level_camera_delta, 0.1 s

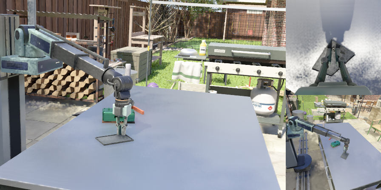R -72 531 1506, 1 100 -1, 92 -1 -39, 11. Base. Camera 555, 1 23 97, 100 -5 0

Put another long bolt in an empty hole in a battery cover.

R500507500500500500500
